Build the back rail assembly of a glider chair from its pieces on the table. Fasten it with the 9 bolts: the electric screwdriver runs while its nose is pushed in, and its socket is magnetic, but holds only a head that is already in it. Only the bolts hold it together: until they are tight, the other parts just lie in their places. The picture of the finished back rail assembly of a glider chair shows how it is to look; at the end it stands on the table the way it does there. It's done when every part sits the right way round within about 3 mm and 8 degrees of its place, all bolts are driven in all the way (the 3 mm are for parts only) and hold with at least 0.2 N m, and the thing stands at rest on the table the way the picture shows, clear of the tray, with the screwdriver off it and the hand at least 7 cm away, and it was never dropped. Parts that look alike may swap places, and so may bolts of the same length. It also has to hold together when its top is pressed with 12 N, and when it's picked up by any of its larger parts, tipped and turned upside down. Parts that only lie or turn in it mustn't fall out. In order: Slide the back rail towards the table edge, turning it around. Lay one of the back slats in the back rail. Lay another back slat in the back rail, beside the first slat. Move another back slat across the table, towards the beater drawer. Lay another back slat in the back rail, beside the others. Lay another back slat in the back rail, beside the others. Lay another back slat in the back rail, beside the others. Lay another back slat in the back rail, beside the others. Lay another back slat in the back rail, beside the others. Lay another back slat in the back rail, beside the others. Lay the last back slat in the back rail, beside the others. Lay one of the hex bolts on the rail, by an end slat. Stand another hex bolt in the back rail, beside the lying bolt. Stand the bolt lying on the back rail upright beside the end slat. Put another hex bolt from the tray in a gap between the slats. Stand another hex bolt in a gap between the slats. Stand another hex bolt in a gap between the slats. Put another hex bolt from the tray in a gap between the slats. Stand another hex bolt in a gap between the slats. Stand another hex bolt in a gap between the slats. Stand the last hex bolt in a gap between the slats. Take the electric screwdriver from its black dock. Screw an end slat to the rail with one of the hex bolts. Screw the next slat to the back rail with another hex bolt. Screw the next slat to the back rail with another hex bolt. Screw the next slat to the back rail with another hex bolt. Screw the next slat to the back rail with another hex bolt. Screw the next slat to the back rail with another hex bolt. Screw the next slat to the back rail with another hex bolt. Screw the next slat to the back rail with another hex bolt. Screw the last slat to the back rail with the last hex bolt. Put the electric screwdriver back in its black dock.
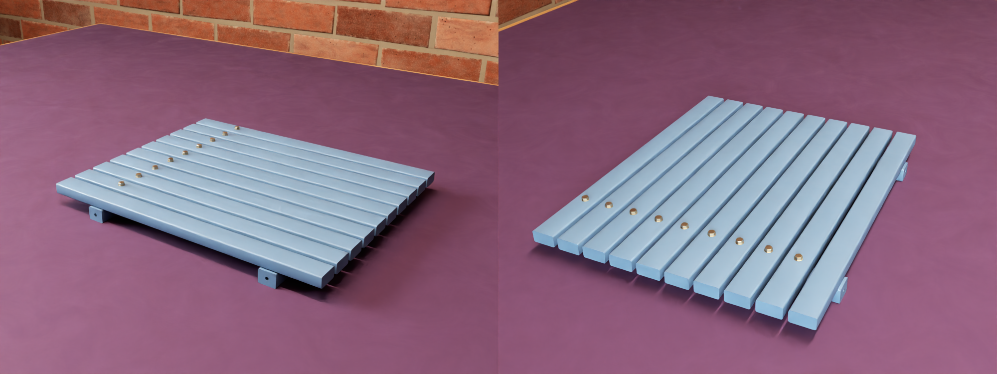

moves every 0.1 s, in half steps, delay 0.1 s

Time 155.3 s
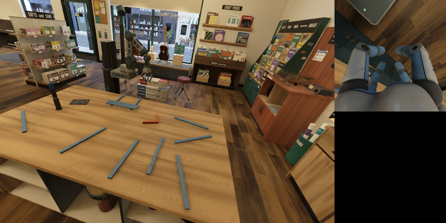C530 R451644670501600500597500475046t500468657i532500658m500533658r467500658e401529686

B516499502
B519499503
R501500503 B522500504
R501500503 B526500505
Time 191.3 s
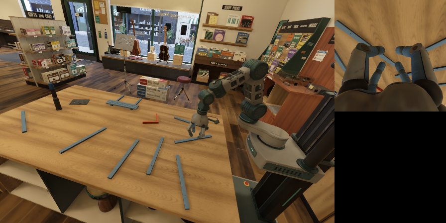C530 R558641420500600500406500467046t500468657i532500658m500533658r467500658e616536433

R441496414500474500500
R444496413501474502500
R446496411501474502500
R447496408498476501500
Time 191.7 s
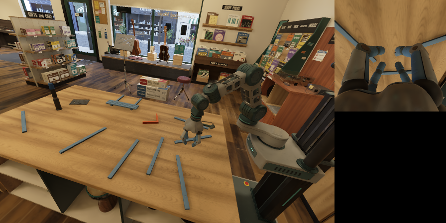C530 R547640403500600501413501451046t500468657i532500658m500533658r467500658e608539425

R449496408498476501500
R452496409501476502500
R453496405501476502500
R455496406499476502500
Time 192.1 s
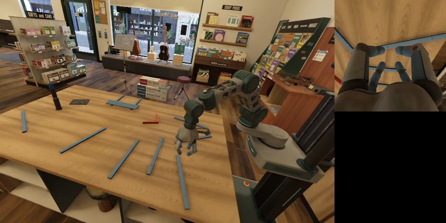C530 R535639381501600501424501435046t500468657i532500658m500533658r467500658e596548408

R457496414499478502500
R468496432501482502500
R477498450500488500500
R487500474498494501500
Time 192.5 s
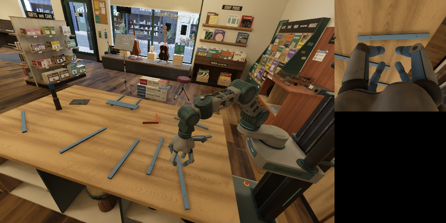C530 R527638366501600501434501425046t500468657i532500658m500533658r467500658e590555397

R496500493499498502500
hold
hold
R500500500500500500500
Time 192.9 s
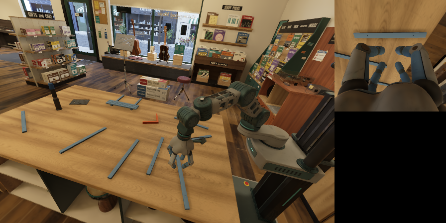C530 R527638365500600500435500424046t500468657i532500658m500533658r467500658e589556397

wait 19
Rt500498500i502500500m500502500r498500500
R498504501t500486500i514500500m500513500r487500500
R498510501t500475500i526500500m500525500r475500500
R496522501t500469500i534500499m500534499r466500499
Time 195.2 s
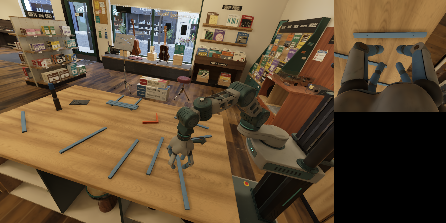C530 R527639365500600500435500424062t500459658i539500658m500540658r460500658e589556396

R494532502t500464499i538500499m500538499r462500499
R490542501t500463499i539500499m500539499r461500499
R487544499i527500499
R489546499r486500499
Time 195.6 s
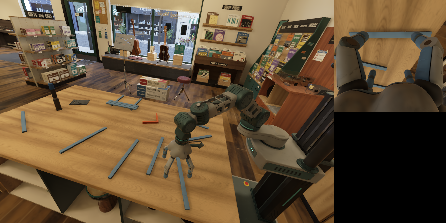C530 R525646365500600500435500424154t500413658i585500659m500585658r415500658e587559396

R490546501t500497500
R490546501m500501500
R490546501e485534498
R489544499
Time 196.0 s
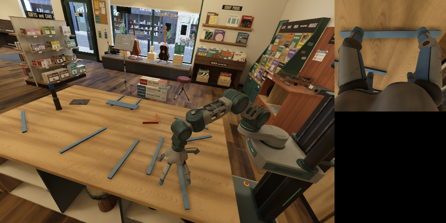C530 R523658365500600500435500424161t500406657i594500657m500594657r406500657e583567394

R492540500
R496536499
R498530501
R499520502
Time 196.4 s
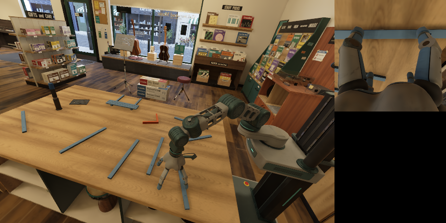C530 R521665365500600500435500424161t500406657i594500657m500594657r407500657e581572393

R501514502
hold
hold
hold
hold
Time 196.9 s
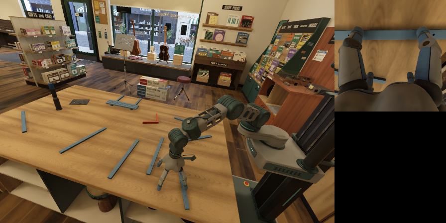C530 R521667365500600500435500424161t500406657i594500657m500594657r407500657e581573393

Rt500501500
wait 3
R500506500t500501501i499500500
R500510500
R508512500i499500501
R519516501i498500501
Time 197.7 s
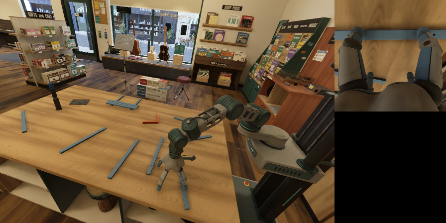C530 R522667365501600500435500424161t500406657i594500657m500594657r407500657e581573393

R525520502501498502500
R528522503
R528510503i496500502
R536496505i498500501
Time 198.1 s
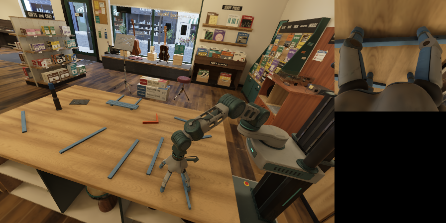C530 R527669365500600500435500424161t500407658i593500657m500595657r406500657e583569394

R549486506
R562474507
R568464509500510500500t500499500i501500500
R564464508499524498500
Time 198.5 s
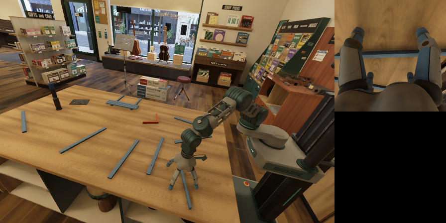C530 R537666366499600500435500424161t500407658i593500658m500594657r406500657e588562396

R557474506499532498500
R551486505499534498500
R544494503499534498500
R537500501499536498500
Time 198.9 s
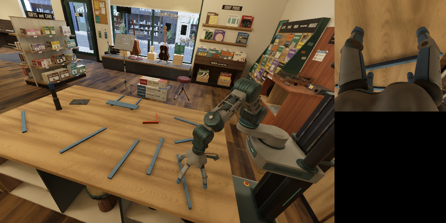C530 R550661368499600500417499444161t500406658i594500658m500594657r406500657e598551400

R531504500501536498500
R525510502502534499500
R518514499500534500500
R513516501500534500500
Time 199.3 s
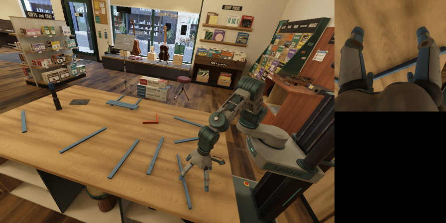C530 R556663368499600500406500465161t500406658i594500658m500594657r406500657e599549399

R506514500500534500500
R504512499500534500500
R506506498499524498500
R508502500500510500500
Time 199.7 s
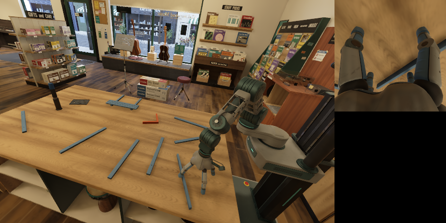C530 R557665368500600500401500489161t500406658i594500658m500594657r406500657e599550398

R513500501500502500500e508500508
R517500502
R517500502
R515500500
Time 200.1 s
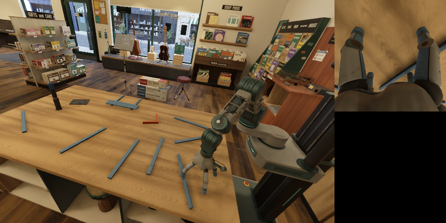C530 R560666368500600500400500492161t500406658i594500658m500594657r406500657e601549399

R515500500
R513498503
R513496503
R511494501
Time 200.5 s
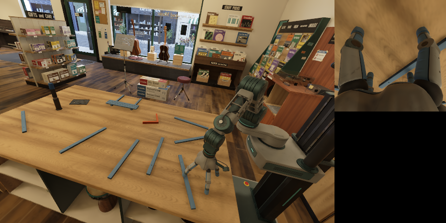C530 R563665368500600500400500492161t500406658i594500658m500594657r406500657e602548399

R508484500
R504474501t500501499i499500499m500498500r502500500
R488472501500494500500t500512499i488500499m500487500r512500500
R467480500500484500500t500512500i488500500r512500500
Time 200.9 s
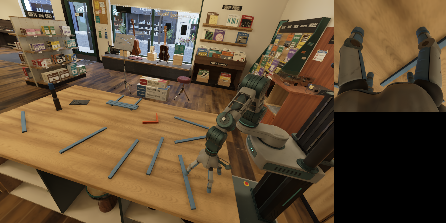C530 R564661368500600500400500491161t500408658i592500658m500592657r408500658e604546400

R454486497500476500500t500511500i489500500m500488500r511500500
R449488495500474500500t500512500i489500500m500489500r511500500
R447486495500474500500t500511500i489500500m500488500r511500500
R445486496500474500500t500511500i489500500m500488500r511500500
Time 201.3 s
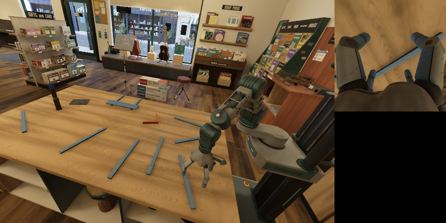C530 R553658368500600500404500472129t500427658i575500658m500574658r425500658e600549401

R447486495500474500500t500511500i489500500m500488500r511500500
R451486496500474500500t500511500i489500500m500488500r511500500
R455488495501474502500t500511500i489500500m500488500r511500500
R460490496501474502500t500512500i489500500m500488500r511500500
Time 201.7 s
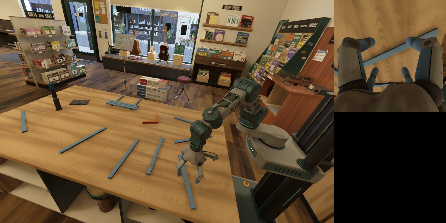C530 R542655367500600500412500453101t500441658i562500658m500560658r438500658e595552399

R464492497500474500500t500512500i489500500m500488500r511500500
R468492496500474500500t500512500i488500500m500488500r512500500
R472492497501474502500t500512500i488500500m500488500r512500500
R479494497501476502500t500513500i488500500m500488500r512500500
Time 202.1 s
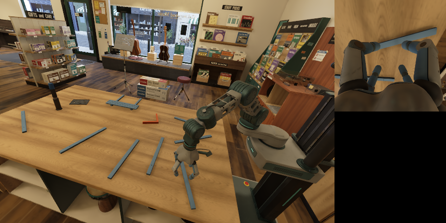C530 R536653366501600500421501439075t500454658i550500658m500548658r450500658e592555398

R483496496500474500500t500512500i487500500m500487500r513500500
R487498499500474500500t500506500i488500500m500494500r512500500
R492500500500482500500t500503500i494500500m500494500r506500500
R498498501500492500500t500502499i498500499m500497499r502500499
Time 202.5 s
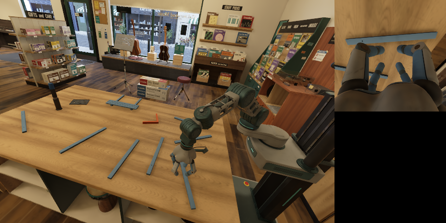C530 R532652366500600500435501424050t500467658i535500658m500535658r465500658e590558397

Rt500505499i494500498m500492498r506500498
Rt500501500i498500500m500499500r502500500
Rt500499500
hold
hold
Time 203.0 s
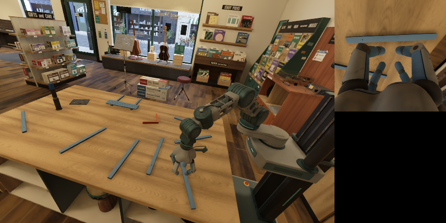C530 R532652365500600500435501424046t500468657i533500658m500532657r467500658e590558397

R500500500
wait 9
R506508500
R515516502500498500500
R528528503498496501500
R536536503498496501500
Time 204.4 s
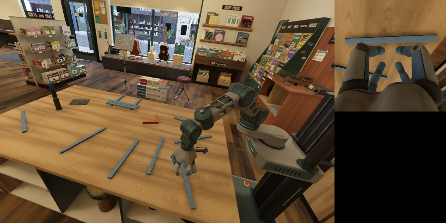C530 R534654366500600501436501424046t500468657i533500658m500532657r467500658e590557397

R536542503500496500500
R529542501
R517536502500498500500
R507526502
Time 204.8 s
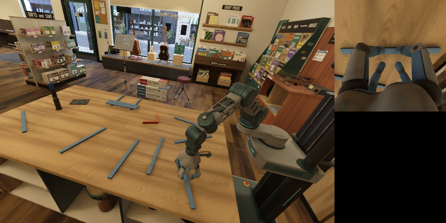C530 R541664366500600500438500422046t500468657i533500658m500532658r467500658e592558397

R501518504
R500512500
R500506500
hold
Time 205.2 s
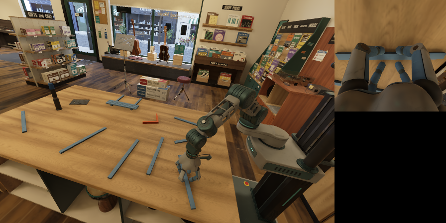C530 R542667366500600500438500421046t500468657i533500658m500533658r467500658e591559397

hold
Rt500511500i487500500m500488500r512500500
Rr513500500
Rt500512500i487500500m500487500r513500500
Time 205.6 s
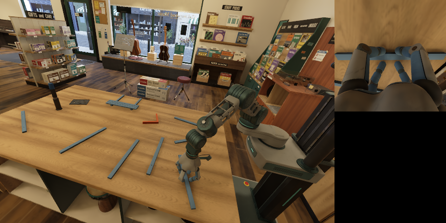C530 R542667366500600500438500421030t500476657i525500658m500525658r475500658e591559397

Rt500502499i496500498m500496498r504500498
Rt500506497i489500495m500490495r510500495
Rt500507497i488500495m500489495r511500495
Ri487500495m500489496r512500496
Rt500508497i486500494m500487495r513500495
Rt500509496i485500493m500486494r514500494
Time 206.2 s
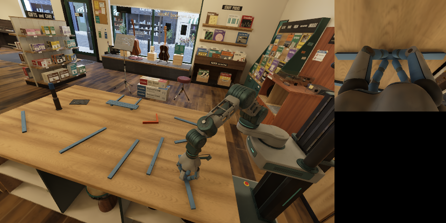C530 R542667366500600500438500421021t500480657i520500658m500520657r480500657e591559397

Rt500510496i484500493m500485493r515500493
Rt500511495i483500492m500484492r516500492
Ri482500491m500483491r518500491
Rt500512495i480500490m500482491
Rt500513494i479500489m500480490r520500490
Rt500514493i478500488m500479489r521500489
Ri477500488m500478488r522500488
Rt500515492i476500486m500477487r523500487
Rt500516492i475500486m500476487r524500487
R500502500i474500485m500475486r525500486
R500492500t500517491i473500484m500474485r527500485
R500480500t500518490i472500483m500473484r528500484
R500464506t500519490i471500482m500472483r529500483
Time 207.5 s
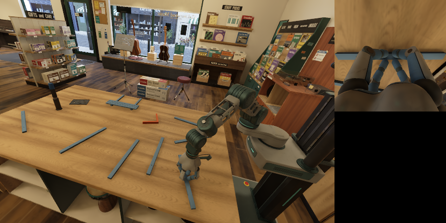C530 R542666366500600500438500421021t500480657i520500658m500520657r480500658e591559397

R498454515500498500500t500520489i470500481m500471482r530500482
R497456536500494500500i469500480m500470481r531500481
R499468558500492500500t500521489i468500480m500469481
R497484583500490500500
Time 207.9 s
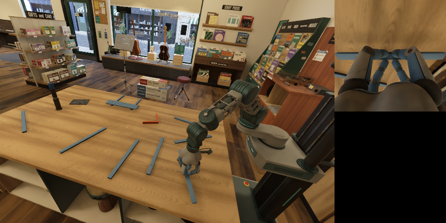C530 R541658370500600500440500420021t500480657i520500658m500520657r480500658e594554401

R495492600500488500500
R496494604502486499500
R498492604502486499500e511492565
R499492606500486500500
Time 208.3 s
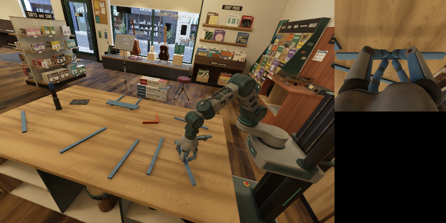C530 R541655393500600500448500414021t500480657i520500658m500520657r480500658e596550417

R500492612500488500500
R501494609499488498500
R505496606499488498500
R507500606502488499500
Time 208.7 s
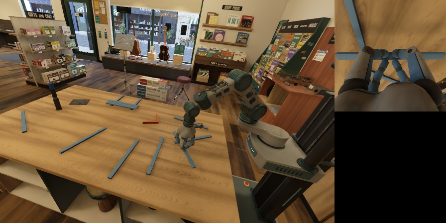C530 R541654413500600500456500410021t500480657i520500658m500520657r480500658e598548428

R509502605502488499500
R510500603500488500500
R511498605500488500500
R513500604500488500500
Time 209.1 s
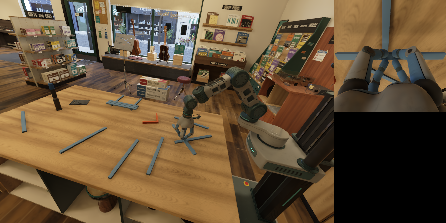C530 R543654438500600500465500406021t500480657i520500658m500520657r480500658e602547443

R514500602500486500500
R518500603502486501500
R523500604502488501500
R525500605500488500500
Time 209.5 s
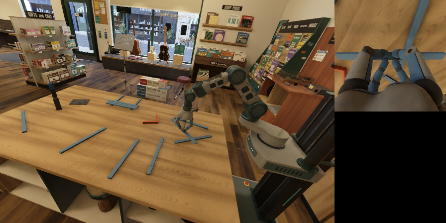C530 R546654458500600500474500403021t500480657i520500658m500520657r480500658e604548452

R527500605500488500500
R529500602500488500500
R528500600500488500500e524514554
R530500602502488499500
